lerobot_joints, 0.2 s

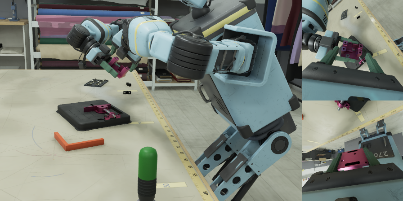R joints 124 17 -91 75 145 -94 82, 443 1 205, -71 37 -60, -41 -91 -7, 65. L joints 129 50 -84 127 -75 44 -56, 428 35 260, 11 -78 -61, -71 36 -60, 83. Torso joints 344. Base. Camera 554 1347 488, -17 -95 -28, -99 17 4
{"right_j1.pos": 123.6, "right_j2.pos": 17.0, "right_j3.pos": -90.7, "right_j4.pos": 75.0, "right_j5.pos": 144.7, "right_j6.pos": -93.5, "right_j7.pos": 82.4, "right_grip.pos": 59, "left_j1.pos": 128.6, "left_j2.pos": 50.4, "left_j3.pos": -84.2, "left_j4.pos": 126.8, "left_j5.pos": -74.5, "left_j6.pos": 44.3, "left_j7.pos": -55.8, "left_grip.pos": 75, "t1.pos": 343.7, "forward.pos": 0.0, "left.pos": 0.0, "turn_left.pos": 0.0}

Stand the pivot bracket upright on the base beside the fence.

{"right_j1.pos": 123.6, "right_j2.pos": 17.0, "right_j3.pos": -90.7, "right_j4.pos": 75.0, "right_j5.pos": 144.8, "right_j6.pos": -93.6, "right_j7.pos": 82.4, "right_grip.pos": 50, "left_j1.pos": 128.2, "left_j2.pos": 49.5, "left_j3.pos": -84.7, "left_j4.pos": 126.5, "left_j5.pos": -75.8, "left_j6.pos": 43.7, "left_j7.pos": -55.1, "left_grip.pos": 75, "t1.pos": 343.8, "forward.pos": 0.0, "left.pos": 0.0, "turn_left.pos": 0.0}
